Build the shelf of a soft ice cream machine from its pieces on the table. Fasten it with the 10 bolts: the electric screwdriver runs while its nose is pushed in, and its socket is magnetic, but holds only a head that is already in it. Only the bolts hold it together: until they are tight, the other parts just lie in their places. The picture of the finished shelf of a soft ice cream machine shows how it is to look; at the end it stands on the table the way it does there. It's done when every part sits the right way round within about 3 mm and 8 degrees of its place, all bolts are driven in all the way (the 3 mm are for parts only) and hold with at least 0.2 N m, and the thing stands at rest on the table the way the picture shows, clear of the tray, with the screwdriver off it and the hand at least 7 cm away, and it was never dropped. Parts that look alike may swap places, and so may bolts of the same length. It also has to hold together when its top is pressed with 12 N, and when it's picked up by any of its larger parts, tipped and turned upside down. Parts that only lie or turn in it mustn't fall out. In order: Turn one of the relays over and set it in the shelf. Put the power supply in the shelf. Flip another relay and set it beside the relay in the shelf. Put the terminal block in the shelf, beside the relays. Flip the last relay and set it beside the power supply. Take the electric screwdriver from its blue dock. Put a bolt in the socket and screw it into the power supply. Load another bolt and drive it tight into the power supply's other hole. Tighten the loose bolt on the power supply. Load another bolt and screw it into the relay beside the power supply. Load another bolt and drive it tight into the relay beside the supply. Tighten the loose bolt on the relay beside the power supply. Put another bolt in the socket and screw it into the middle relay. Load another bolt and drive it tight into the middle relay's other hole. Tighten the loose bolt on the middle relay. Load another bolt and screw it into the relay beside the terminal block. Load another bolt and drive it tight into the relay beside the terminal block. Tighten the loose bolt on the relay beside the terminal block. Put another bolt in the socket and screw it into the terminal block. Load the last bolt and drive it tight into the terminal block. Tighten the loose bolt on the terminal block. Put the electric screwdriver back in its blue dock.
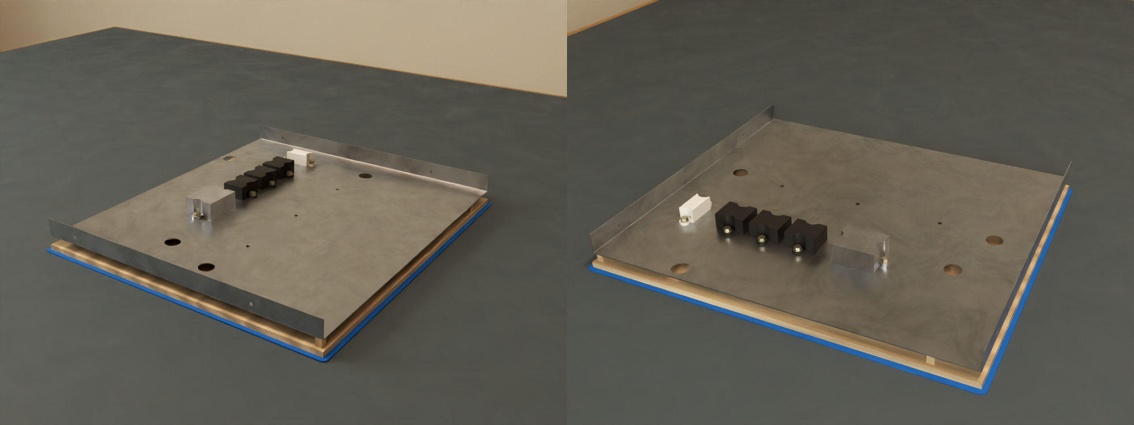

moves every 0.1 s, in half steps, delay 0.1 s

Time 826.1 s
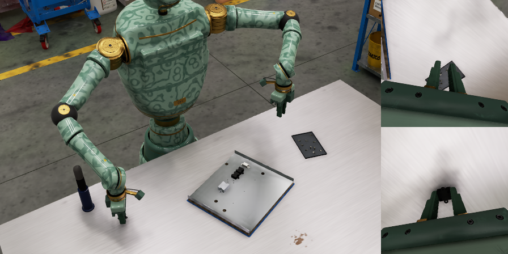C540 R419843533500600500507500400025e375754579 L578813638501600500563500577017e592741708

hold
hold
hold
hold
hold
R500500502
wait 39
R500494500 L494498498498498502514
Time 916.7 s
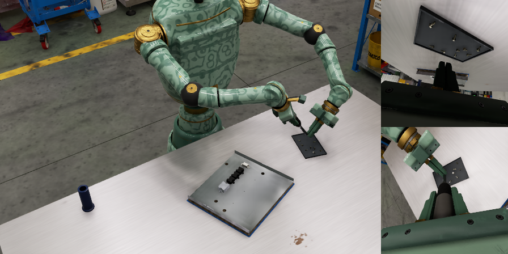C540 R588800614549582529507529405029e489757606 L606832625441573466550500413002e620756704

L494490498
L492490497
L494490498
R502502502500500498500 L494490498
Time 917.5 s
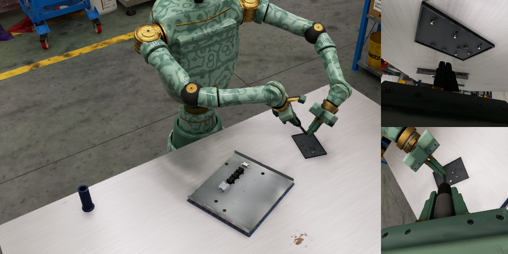C540 R588800613549582529508529405029e489757606 L605831624442574467550500413001e620755704

L500500500
L500502500
hold
hold
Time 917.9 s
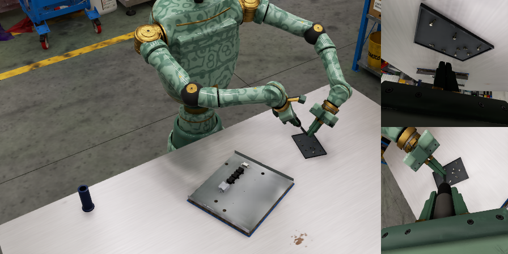C540 R588800614549582529508529404029e489757606 L606832624441574467550500413001e620756704

hold
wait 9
R498496502
hold
hold
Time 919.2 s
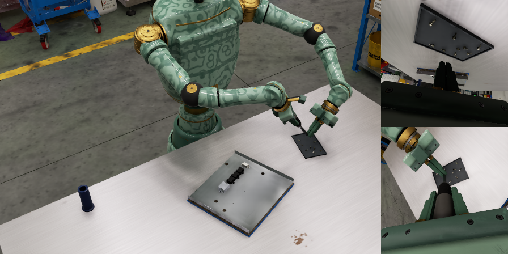C540 R588800614549582528507529404029e489757606 L606831624441573466550500413001e620756704

hold
hold
hold
hold
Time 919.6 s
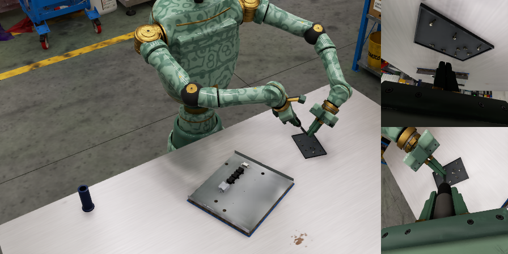C540 R588800614549582528507529404029e489757606 L606831624441573466550500413001e620756704

hold
hold
hold
hold
hold
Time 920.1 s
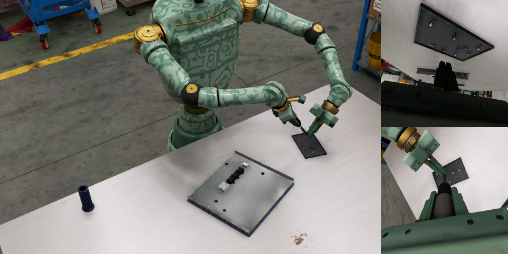C540 R588800614549582528507529404029e489757606 L606831624441573466550500413001e620756704

hold
hold
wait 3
L500500500500500500514
L500500500500500500509
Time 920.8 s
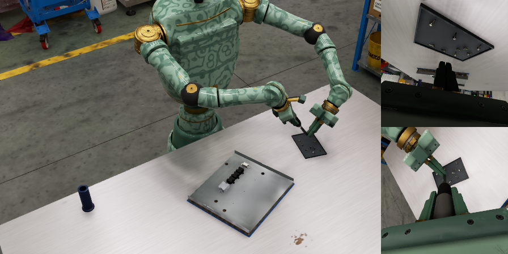C540 R588800614549582528507529404029e489757606 L606831624441573466550500413001e620756704

L498500502
hold
R496492498 L502504502
R490482493 L508514507
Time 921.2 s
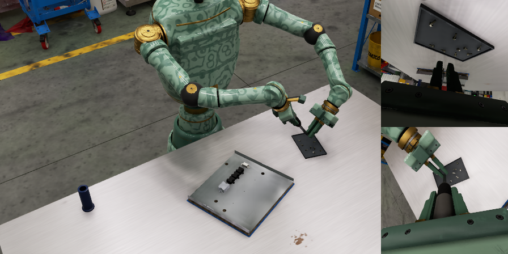C540 R588800614550582529508529405029e489757606 L606832625441573466550500413010e620756704

R475476484500500502500 L508520505509498489500
R450476469495500510500 L504516494528494468500
R429476455493500516500 L499508486541492453500
R419476447491498517500 L497500482544488445500
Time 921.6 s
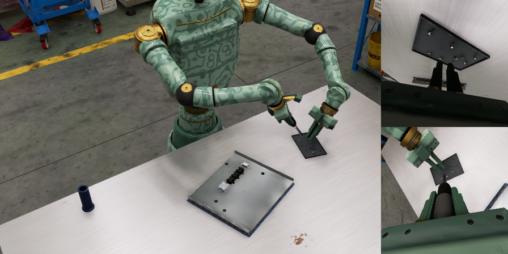C540 R580795609545585527506527404029e484754602 L607836624454585476553505415010e619754700

R417476444489498517500 L495494484544486443500
R418480442489500517500 L495490486544486441500
R416486442491500519500 L497490484542488439500e431470395
R413488444491500519500 L497496482540488439500e416504402
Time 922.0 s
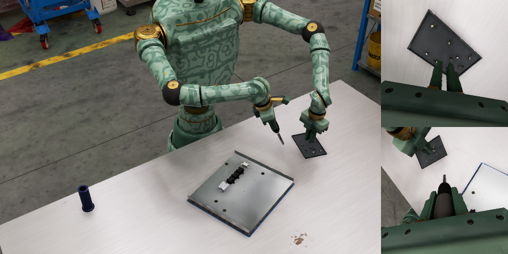C540 R562791596534592520504520402029e473746594 L606835621495600504563506423010e612741682

R413492444489500519500 L497504486531488450500e419530425
R413494444489500519500 L496514494518494469500
R413498448489500519500 L496520502507498486500
R413502448489500519500
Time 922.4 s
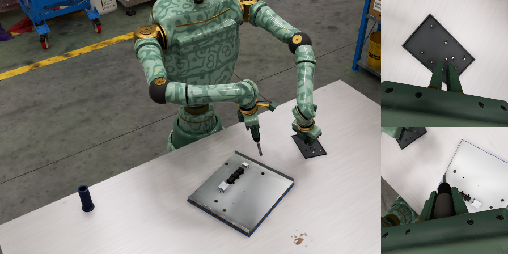C540 R543790584520597513501513401029e462740590 L606837618524594523569500428010e597745666

R413506446489500519500
R411508446489500519500
R419516451489500517500
R436530462493500514500
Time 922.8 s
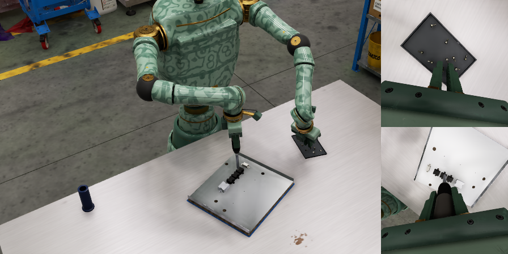C540 R524792573506600504500504400029e452735588 L606838618525594524569500428010e595746666

R458536475495500510500
R481532489
R496522498
R500508500
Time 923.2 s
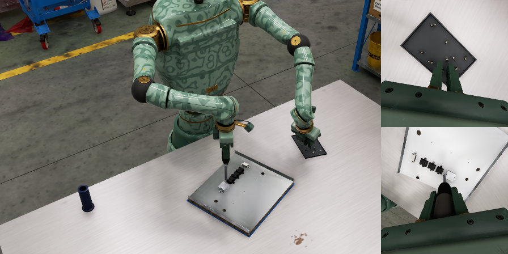C540 R517800568501600502500502400029e447736588 L606838618525594524569500428010e595746666

hold
R500498502
hold
hold
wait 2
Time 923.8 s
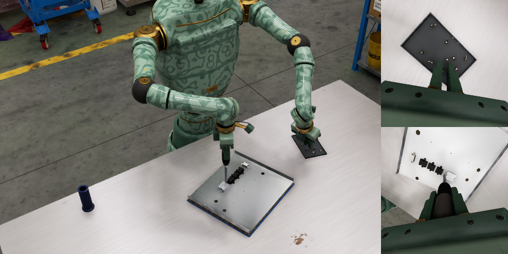C540 R517801568501600502500502400029e448737588 L606838618525594524569500428010e595746666

hold
hold
hold
hold
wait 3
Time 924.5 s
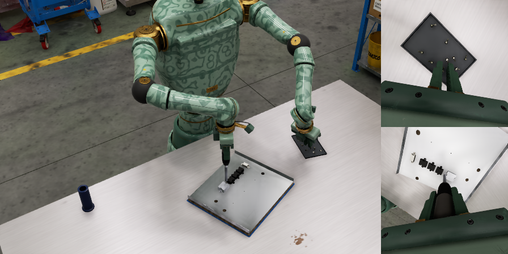C540 R517801568501600502500502400029e448737588 L606838618525594524569500428010e595746666

hold
hold
hold
hold
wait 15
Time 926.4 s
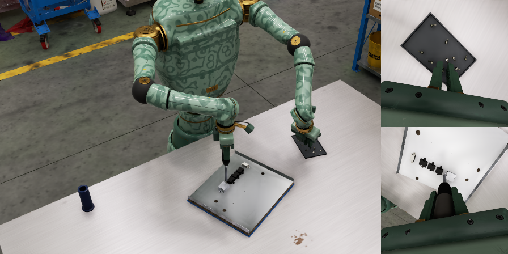C540 R517801568501600502500502400029e448737588 L606838618525594524569500428010e595746666

hold
hold
hold
hold
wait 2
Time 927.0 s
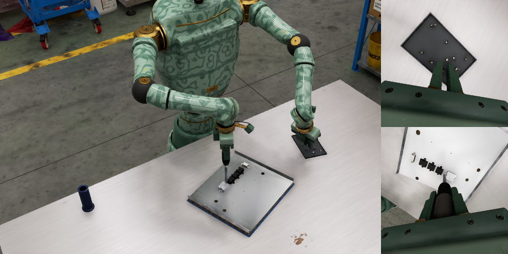C540 R517801568501600502500502400029e448737588 L606838618525594524569500428010e595746666

hold
hold
hold
hold
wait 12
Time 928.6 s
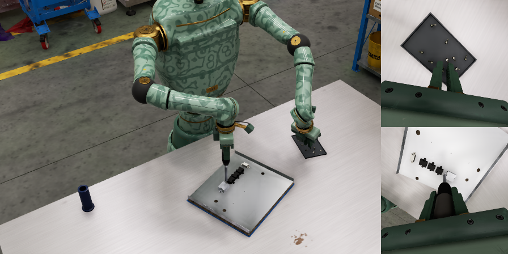C540 R517801568501600502500502400029e448737588 L606838618525594524569500428010e595746666

hold
hold
hold
hold
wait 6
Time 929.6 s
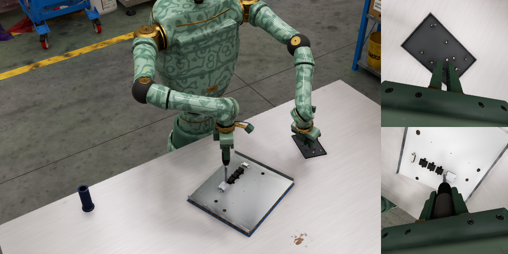C540 R517801568501600502500502400029e448737588 L606838618525594524569500428010e595746666

hold
hold
hold
hold
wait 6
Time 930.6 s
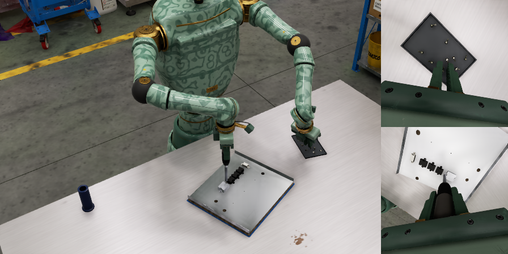C540 R517801568501600502500502400029e448737588 L606838618525594524569500428010e595746666

hold
hold
hold
hold
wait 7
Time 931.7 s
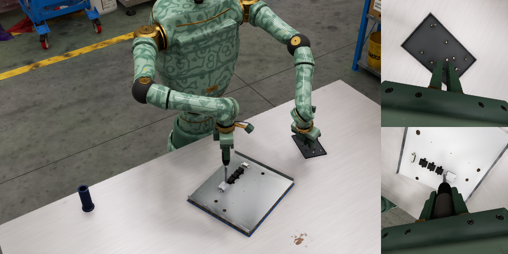C540 R517801568501600502500502400029e448737588 L606838618525594524569500428010e595746666

hold
hold
hold
hold
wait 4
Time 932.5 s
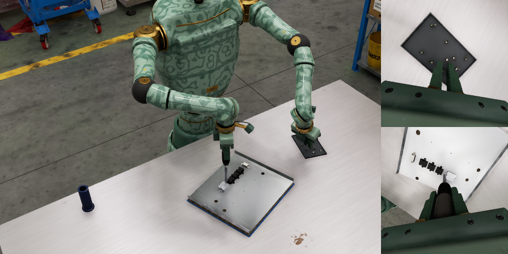C540 R517801568501600502500502400029e448737588 L606838618525594524569500428010e595746666

hold
hold
hold
hold
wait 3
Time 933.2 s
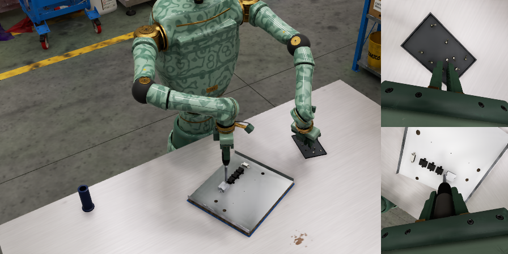C540 R517801568501600502500502400029e448737588 L606838618525594524569500428010e595746666

hold
hold
hold
hold
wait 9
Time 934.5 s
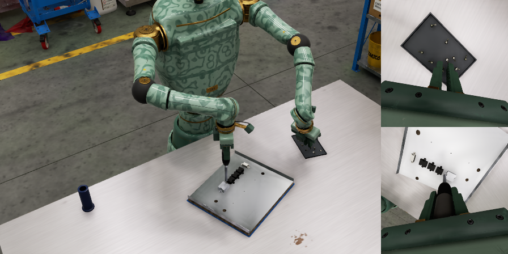C540 R517801568501600502500502400029e448737588 L606838618525594524569500428010e595746666

hold
hold
hold
hold
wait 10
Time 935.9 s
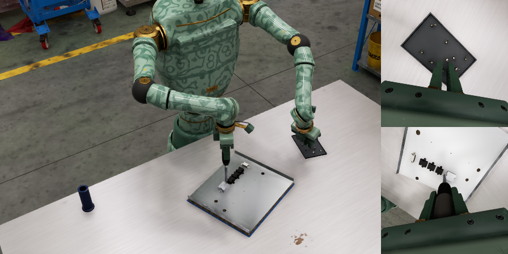C540 R517801568501600502500502400029e448737588 L606838618525594524569500428010e595746666

hold
hold
hold
hold
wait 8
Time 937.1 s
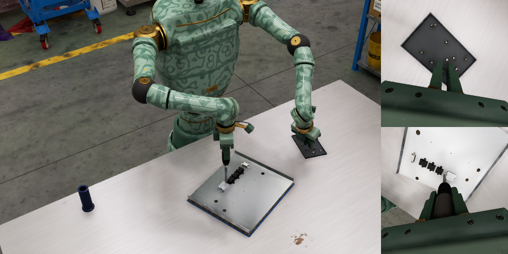C540 R517801568501600502500502400029e448737588 L606838618525594524569500428010e595746666

hold
hold
hold
hold
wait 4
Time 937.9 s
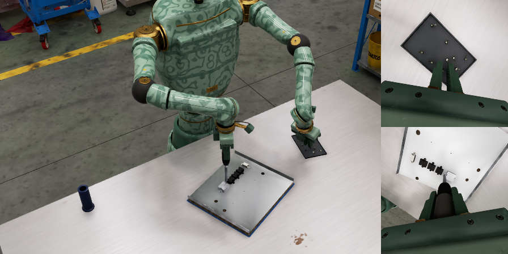C540 R517801568501600502500502400029e448737588 L606838618525594524569500428010e595746666

hold
hold
hold
hold
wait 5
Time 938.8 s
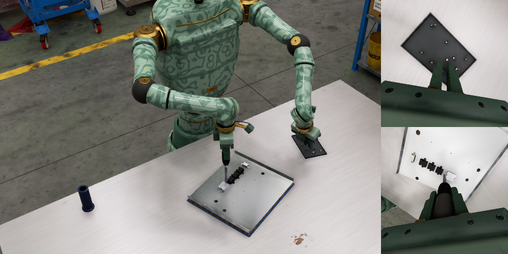C540 R517801568501600502500502400029e448737588 L606838618525594524569500428010e595746666

hold
hold
hold
hold
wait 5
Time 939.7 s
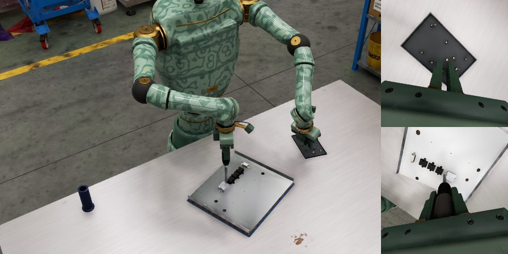C540 R517801568501600502500502400029e448737588 L606838618525594524569500428010e595746666

hold
hold
hold
hold
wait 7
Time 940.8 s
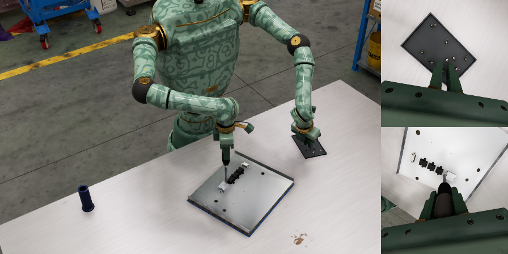C540 R517801568501600502500502400029e448737588 L606838618525594524569500428010e595746666

hold
hold
hold
hold
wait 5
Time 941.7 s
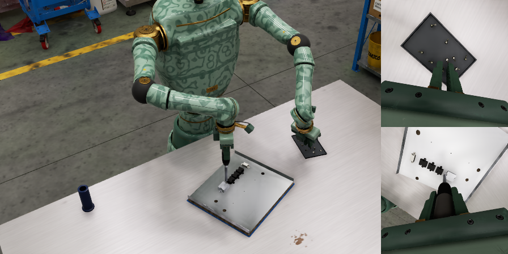C540 R517801568501600502500502400029e448737588 L606838618525594524569500428010e595746666

hold
hold
hold
hold
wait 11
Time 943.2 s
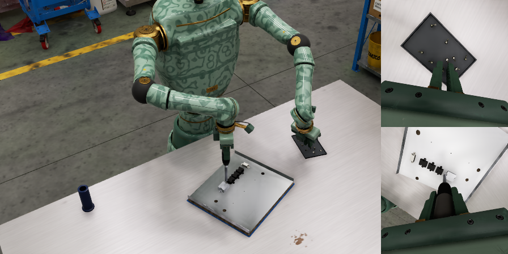C540 R517801568501600502500502400029e448737588 L606838618525594524569500428010e595746666

R500498500
R500500498
R500502496
R500504496
R500504498
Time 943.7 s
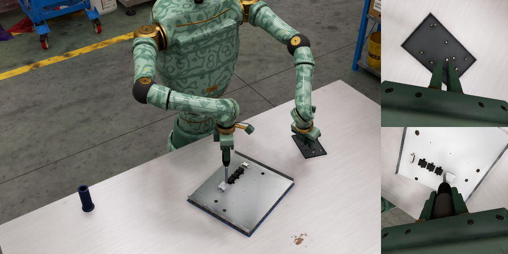C540 R517802567501600502500502400029e448738588 L606838618525594524569500428010e595746666

R500504500
R500504502
R500504502
R500506502 L500500500
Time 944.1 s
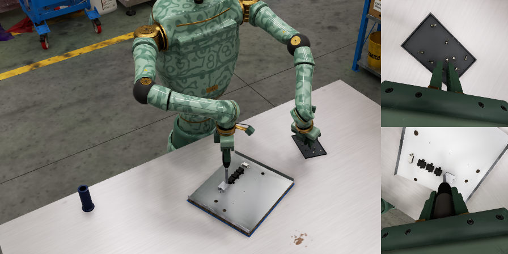C540 R517803567501600501500501400029e448738588 L606838618525594524569500428010e595746666

R500496500500500500500 L500500500
hold
R498498502
hold
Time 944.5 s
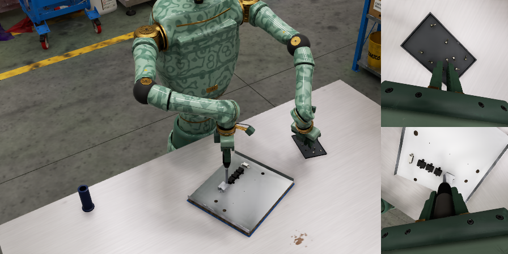C540 R518803567501600501500501400029e449738588 L606838618525594524569500428010e595746666

hold
hold
hold
hold
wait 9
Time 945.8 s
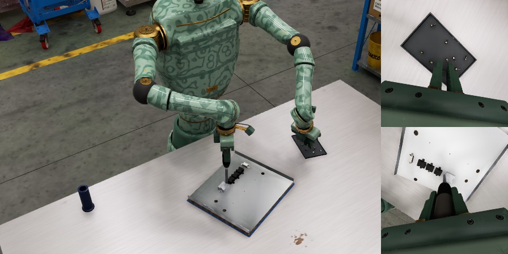C540 R517803567501600501500501400029e448738588 L606838618525594524569500428010e595746666

hold
hold
hold
hold
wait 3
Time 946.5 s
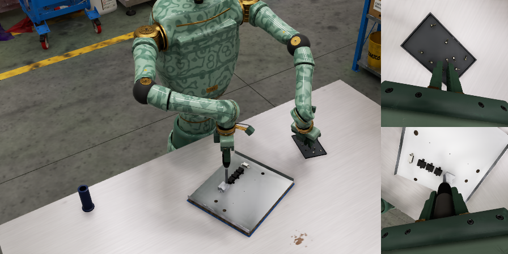C540 R517803567501600501500501400029e448738588 L606838618525594524569500428010e595746666

hold
hold
hold
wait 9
R500496502
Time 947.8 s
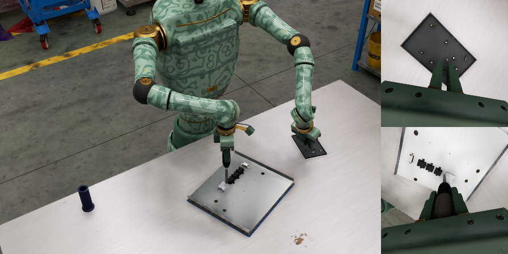C540 R517803567501600501500501400029e448738588 L606838618525594524569500428010e595746666

R500498502
R500500502
R500502502
R500502502
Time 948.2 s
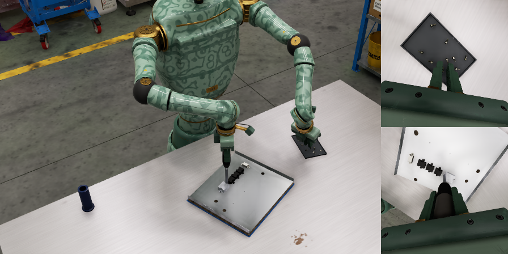C540 R517803567501600501500501400029e448738588 L606838618525594524569500428010e595746666

R500502502
R500502500
R500504500
R500506502
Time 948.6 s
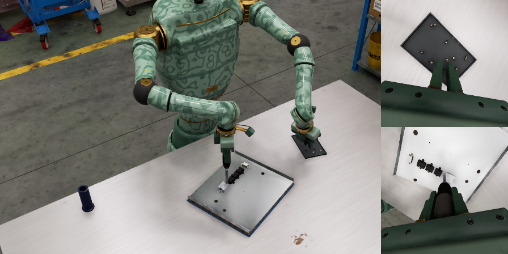C540 R518804567501600501500501400029e449739588 L606838618525594524569500428010e595746666

R500504502
R500502502
R500498502
hold
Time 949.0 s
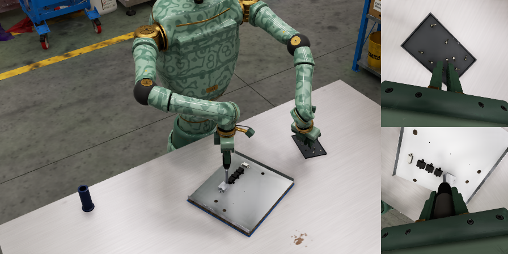C540 R518805567501600501500501400029e449740588 L606838618525594524569500428010e595746666

hold
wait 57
R498500500
R498506500
R498508500
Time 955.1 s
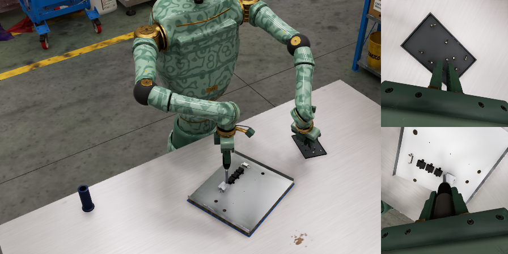C540 R518805567501600501500501400029e449739588 L606838618525594524569500428010e595746666

R500508500
R500508500
hold
hold
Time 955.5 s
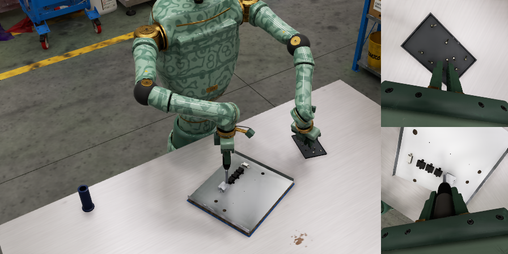C540 R518806567501600501500501400029e449740588 L606838618525594524569500428010e595746666

hold
hold
hold
hold
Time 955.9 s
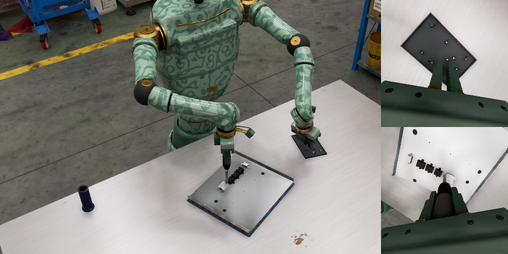C540 R518806567501600501500501400029e449740588 L606838618525594524569500428010e595746666

L500504500
L500512500
L500516500
L500516500
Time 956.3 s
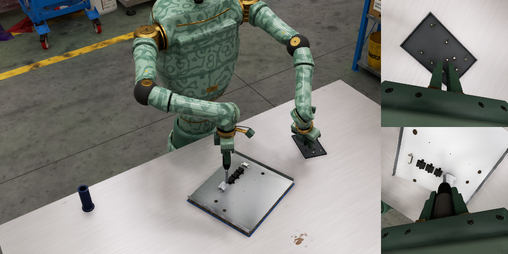C540 R518806567501600501500501400029e449740588 L606839618525594524569500428010e595747665

L500512500
L500508500
L498506500
L498506500
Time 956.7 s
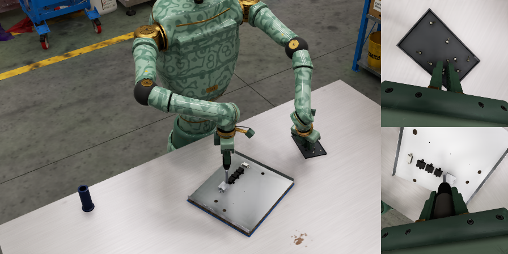C540 R518806567501600501500501400029e449740588 L606842618525594524569500428010e594750665

hold
hold
L500498500500500500503
hold
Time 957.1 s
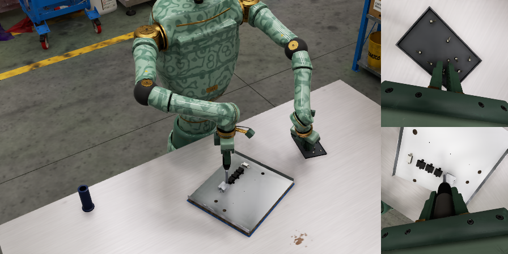C540 R518806567501600501500501400029e449740588 L606843618525594524569500428010e593750665

L500500500500500500495
hold
L500500500
hold
